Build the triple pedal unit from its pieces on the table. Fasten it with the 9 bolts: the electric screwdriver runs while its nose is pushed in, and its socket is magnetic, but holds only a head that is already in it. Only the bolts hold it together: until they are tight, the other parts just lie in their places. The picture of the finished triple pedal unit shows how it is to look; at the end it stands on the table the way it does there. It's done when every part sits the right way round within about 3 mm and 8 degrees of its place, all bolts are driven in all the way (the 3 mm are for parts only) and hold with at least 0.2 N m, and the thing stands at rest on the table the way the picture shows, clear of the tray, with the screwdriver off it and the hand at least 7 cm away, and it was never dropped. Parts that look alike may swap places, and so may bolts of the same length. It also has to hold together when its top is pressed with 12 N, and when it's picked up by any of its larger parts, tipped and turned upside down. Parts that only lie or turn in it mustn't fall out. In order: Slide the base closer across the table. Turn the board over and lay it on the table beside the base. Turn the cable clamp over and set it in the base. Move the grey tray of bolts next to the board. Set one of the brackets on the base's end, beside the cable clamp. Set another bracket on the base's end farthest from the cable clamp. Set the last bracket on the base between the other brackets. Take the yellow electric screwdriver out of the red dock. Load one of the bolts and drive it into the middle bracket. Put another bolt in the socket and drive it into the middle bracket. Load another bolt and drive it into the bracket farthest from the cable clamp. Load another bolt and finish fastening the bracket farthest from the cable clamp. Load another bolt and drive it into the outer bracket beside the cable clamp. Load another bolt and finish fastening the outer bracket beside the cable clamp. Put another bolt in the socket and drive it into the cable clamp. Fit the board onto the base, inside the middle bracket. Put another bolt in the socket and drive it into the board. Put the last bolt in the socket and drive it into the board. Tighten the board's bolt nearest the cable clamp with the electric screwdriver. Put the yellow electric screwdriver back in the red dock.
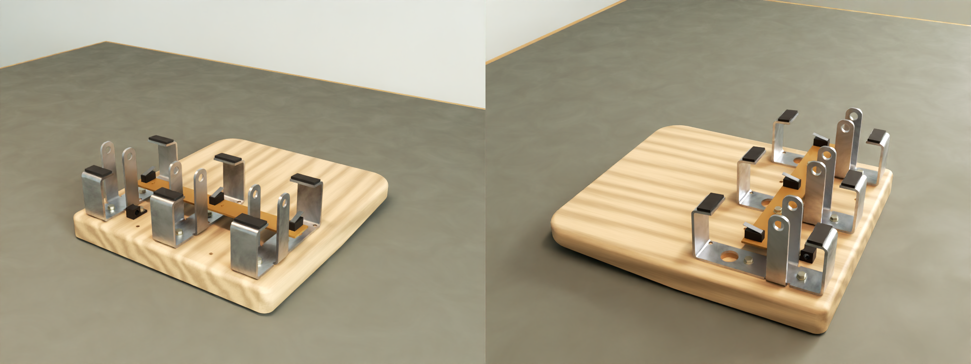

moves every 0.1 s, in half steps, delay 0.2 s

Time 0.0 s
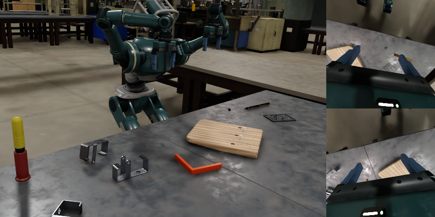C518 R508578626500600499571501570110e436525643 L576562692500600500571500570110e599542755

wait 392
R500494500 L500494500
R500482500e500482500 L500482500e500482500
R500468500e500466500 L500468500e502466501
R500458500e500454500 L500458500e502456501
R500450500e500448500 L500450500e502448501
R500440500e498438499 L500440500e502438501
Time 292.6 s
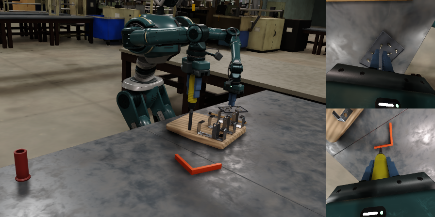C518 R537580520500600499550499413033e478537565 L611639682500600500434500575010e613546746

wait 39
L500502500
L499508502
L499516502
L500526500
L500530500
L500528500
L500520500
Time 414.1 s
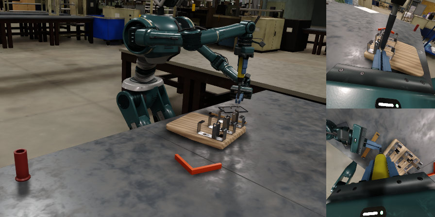C518 R607579631501600500525500403033e539539597 L606617630466523409406499535003e598590748

R501512503
hold
R499504502
R498500499
R498496499
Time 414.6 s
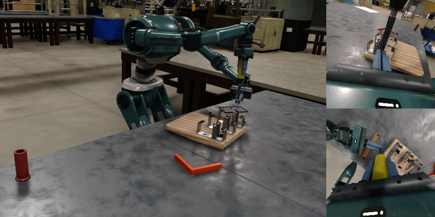C518 R607581631501600500525500403033e540539597 L606617630466524409406499535002e598590748

R498498499
hold
hold
hold
hold
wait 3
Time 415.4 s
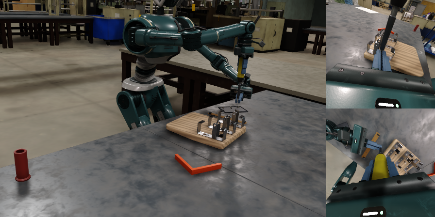C518 R607579631502600500525500403033e539539597 L606617630466523409406499535003e598590748

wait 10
R500506500
R499510502
R501512503
R501512503
hold
hold
R500504500
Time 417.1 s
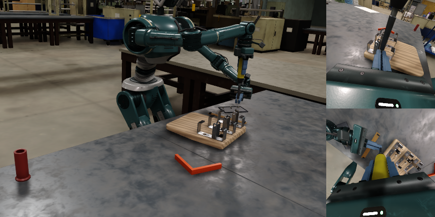C518 R607580631501600500525500403033e539539597 L606617630466524409406499535003e598590748

R500498500
R498496499
R498498499
hold
hold
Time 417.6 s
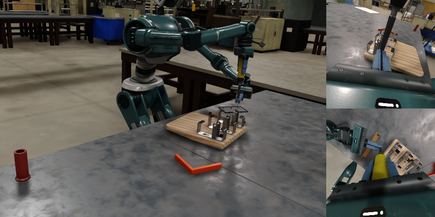C518 R607580631501600500525500403033e539539597 L606617630466523409406499535003e598590748

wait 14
R500500500
R501498498
R500492500
R500486500
R497482501 L501502503499502497500
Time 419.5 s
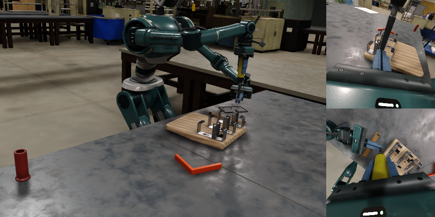C518 R607579631501600500525500403033e539539597 L606616630466523409406499535003e598590748

R497482498 L501504506
R497488498
hold
hold
R500496500
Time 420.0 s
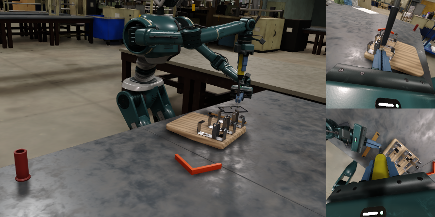C518 R606576631501600500525500403033e539537597 L606616631465523409407500536003e598590748

hold
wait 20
R500498500499500502500
hold
L500500500501500498500
L499500502504500498500
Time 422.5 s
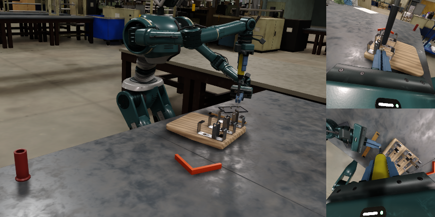C518 R606576631501600500525500403033e539537597 L606616631465523409407500536003e598590748

L501500503511500498500
L502500501518500495500
L500498500523500491500
L499498502523500491500
L501498503523500491500
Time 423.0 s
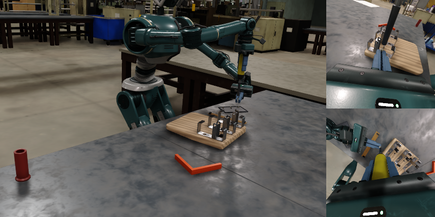C518 R606576631501600500525499403033e539537597 L606616631466533412407500536003e601586749

L503500502522500492500
L503500502515498495500
L501502503509500497500
hold
hold
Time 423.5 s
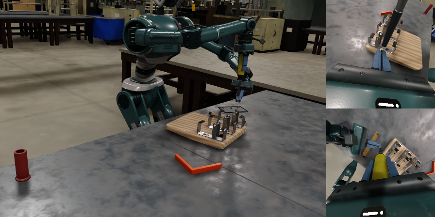C518 R606576631501600500525500403033e539537597 L607616631469550419406500535003e607575747

L498500499
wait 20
R500500500
R502502501
R502504504
R502508504
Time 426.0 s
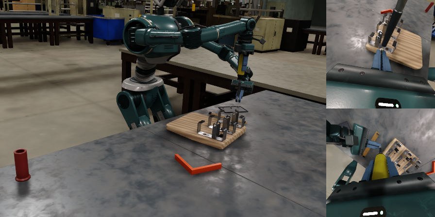C518 R606576631501600500525500403033e539537597 L607616631469551420407500536003e607574747

R501510503 L500498500
R502508501
R502506501
R502504501
R502502501
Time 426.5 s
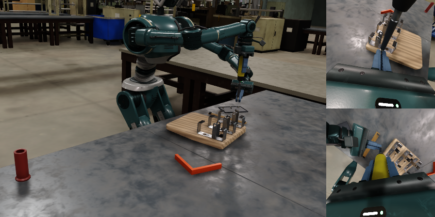C518 R607578631501600500525500403033e540538598 L607616631469551420407500536003e607574747

R501500503
R498500503
R496500502
R497502498 L500498500
R498502496
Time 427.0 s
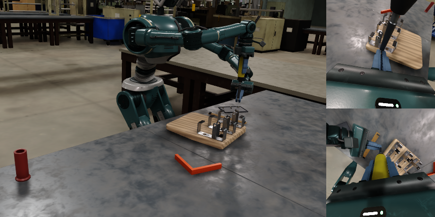C518 R607579632501600499525499403033e540538598 L607616631469551420407500536003e607574747

R500502496
R502506501
R504508505
R503510509
R502510508
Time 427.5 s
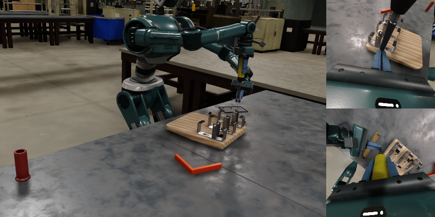C518 R607579631501600500525500403033e540539597 L607617631469551420407500536003e607574747

R501506506
R501502503
R500496500
R498492499 L498496499
R500500500500500500500 L500500500500500500500
